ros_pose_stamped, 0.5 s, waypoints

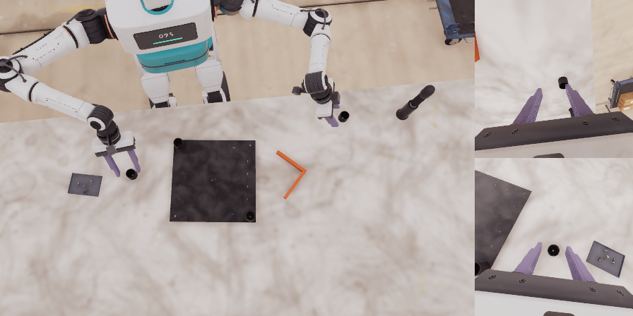R 512 -242 69, 44 0 -90, 0 -100 0, 62. L 481 531 96, 16 42 -89, -94 34 0, 61. Base. Camera 903 79 1375, -26 5 -96, 22 98 -1
right_pose: {position: {x: 0.5122, y: -0.2418, z: 0.0690}, orientation: {x: -0.975, y: -0.001, z: -0.224, w: 0.001}}
right_gripper: {position: 0.0617}
left_pose: {position: {x: 0.4809, y: 0.5307, z: 0.0965}, orientation: {x: -0.560, y: 0.795, z: 0.132, w: 0.190}}
left_gripper: {position: 0.0606}
base: {forward: 0.0000, left: 0.0000, turn_left: 0.000}

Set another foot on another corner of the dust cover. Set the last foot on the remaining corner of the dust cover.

right_pose: {position: {x: 0.5118, y: -0.2416, z: 0.0686}, orientation: {x: -0.975, y: -0.001, z: -0.224, w: 0.001}}
left_pose: {position: {x: 0.4630, y: 0.5857, z: 0.0693}, orientation: {x: -0.658, y: 0.719, z: 0.152, w: 0.164}}
left_gripper: {position: 0.0616}
base: {forward: 0.0002, left: 0.0000, turn_left: 0.000}
